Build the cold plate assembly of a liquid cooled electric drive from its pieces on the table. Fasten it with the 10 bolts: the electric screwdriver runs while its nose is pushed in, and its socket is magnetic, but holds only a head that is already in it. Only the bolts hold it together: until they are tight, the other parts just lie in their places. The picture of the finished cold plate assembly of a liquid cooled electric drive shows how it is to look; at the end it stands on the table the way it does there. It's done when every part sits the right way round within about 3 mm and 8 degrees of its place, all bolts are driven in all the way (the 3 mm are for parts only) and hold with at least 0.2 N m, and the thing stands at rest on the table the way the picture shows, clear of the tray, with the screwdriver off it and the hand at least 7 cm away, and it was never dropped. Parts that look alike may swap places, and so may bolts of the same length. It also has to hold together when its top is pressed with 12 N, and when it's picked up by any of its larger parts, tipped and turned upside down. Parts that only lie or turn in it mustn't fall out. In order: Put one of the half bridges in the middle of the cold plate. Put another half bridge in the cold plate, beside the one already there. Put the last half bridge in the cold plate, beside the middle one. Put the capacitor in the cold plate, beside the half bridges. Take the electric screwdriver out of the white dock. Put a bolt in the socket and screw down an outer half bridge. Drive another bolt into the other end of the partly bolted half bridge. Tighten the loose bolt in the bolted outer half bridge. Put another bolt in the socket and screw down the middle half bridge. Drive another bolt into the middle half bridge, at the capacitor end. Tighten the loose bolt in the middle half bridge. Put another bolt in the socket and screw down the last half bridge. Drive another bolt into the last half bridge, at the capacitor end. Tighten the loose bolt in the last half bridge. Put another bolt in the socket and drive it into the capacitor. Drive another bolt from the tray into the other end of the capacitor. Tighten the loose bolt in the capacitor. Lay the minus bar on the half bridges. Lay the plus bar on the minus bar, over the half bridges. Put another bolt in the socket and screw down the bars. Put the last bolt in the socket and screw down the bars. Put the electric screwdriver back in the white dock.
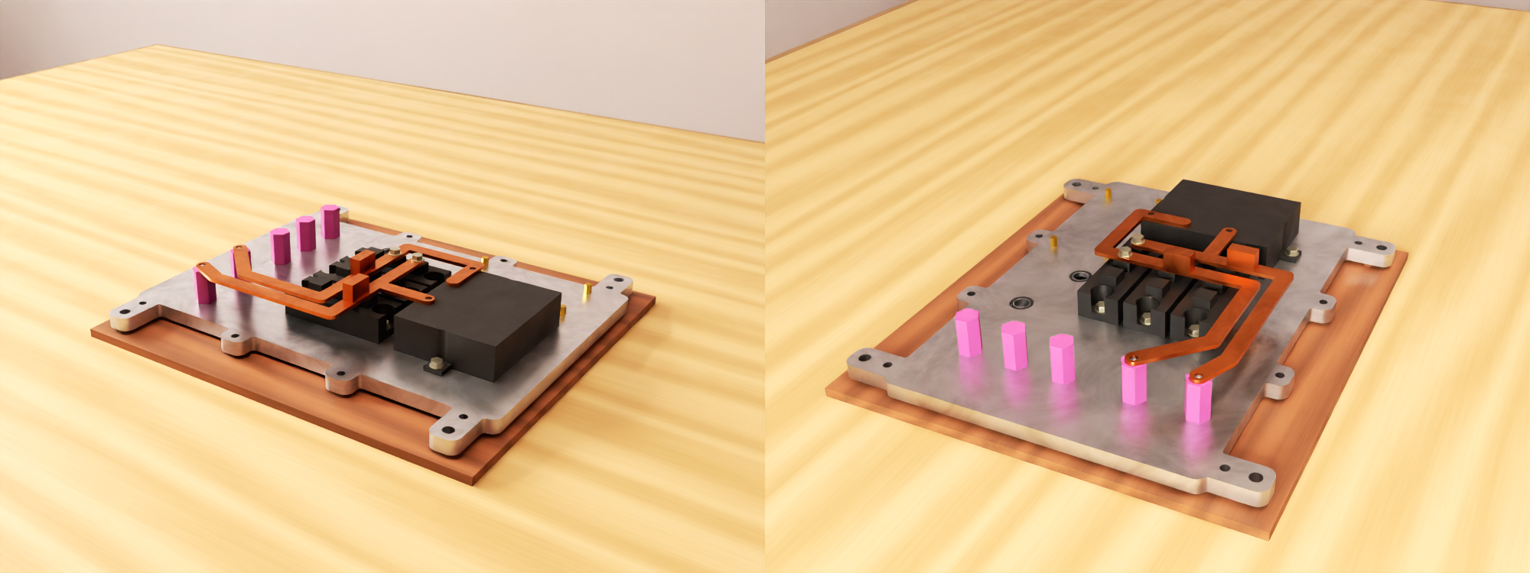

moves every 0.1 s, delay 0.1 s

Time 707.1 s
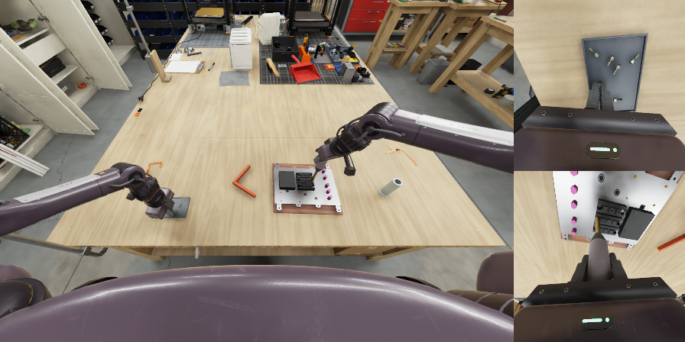C555 R566638359490593535403499474036e617549279 L408681319500600500516500599002e378570265 E500555

R499499498
R500499497
R501498497
R502498497
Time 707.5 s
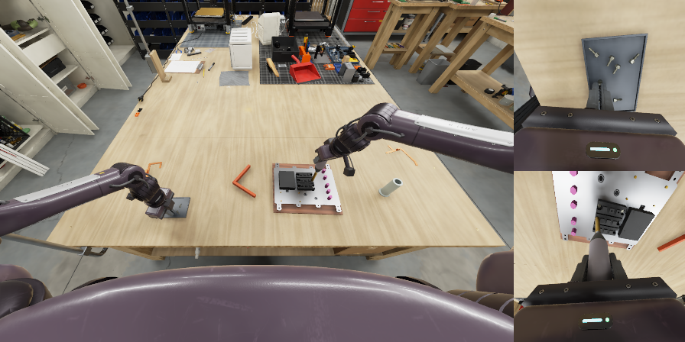C555 R566638358490593536403500474036e618549279 L408681319500600500515500599003e378570265 E500555

R502498498
R502499500
hold
R500498501
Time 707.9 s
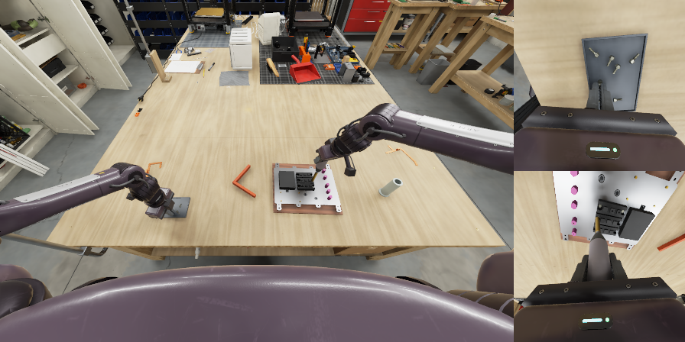C555 R566638359489593535403499474036e618549279 L408681319500600500515500599003e378570265 E500555

R499498501
R499499500
R499500498
R500500497
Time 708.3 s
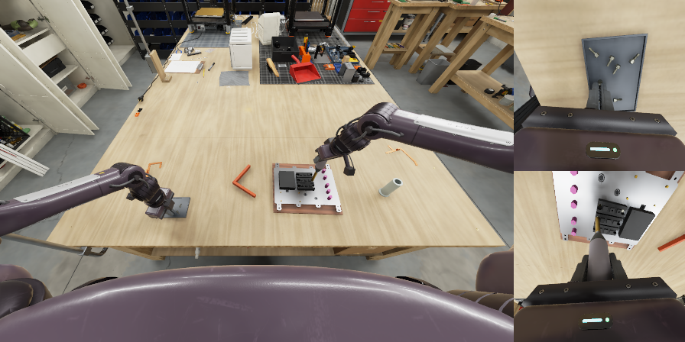C555 R566639359490593535403499474036e617549279 L408681319500600500515500599003e378570265 E500555

R500501497
R501501498
R501502498
R501502498
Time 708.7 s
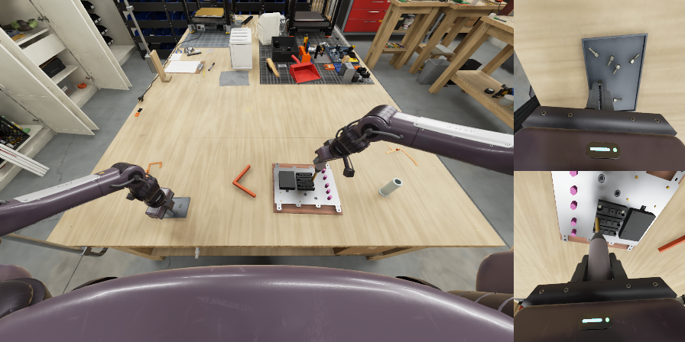C555 R566640359490593535403499474036e617549279 L408681319500600500515500599003e378570265 E500555

hold
hold
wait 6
L500498499
R500501499 L501495499
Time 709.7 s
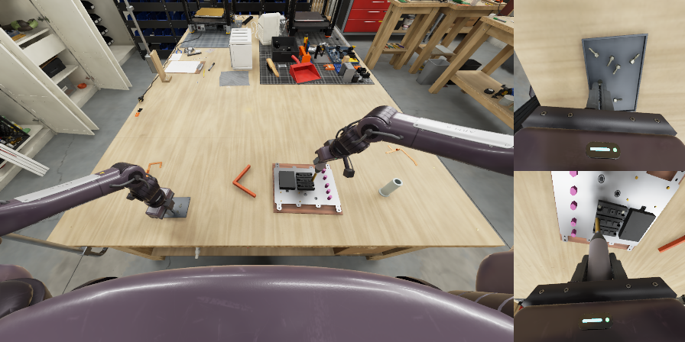C555 R566640359490593536403499474036e618550279 L408681319500600500516500599003e378570265 E500555

R500502499 L501489499
L503483501500503499500
L507480503500510498500
R501502498 L513481505500518497500
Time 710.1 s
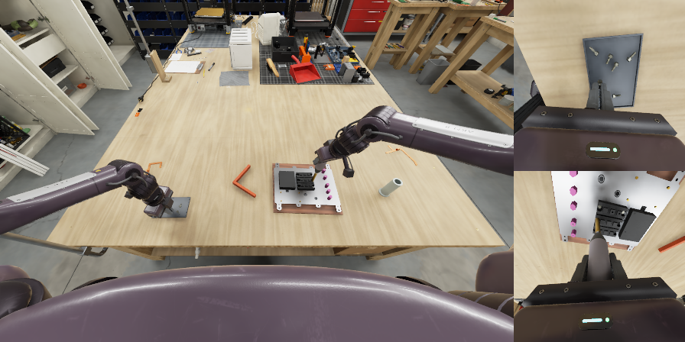C555 R566640359490593536403500474036e618550280 L409675320501600500520499598003e377568264 E500555

R501503499 L520486508501527495500
R501504499 L526490510502534493500
R500504499 L528493511503537493500
L530494512505540492500
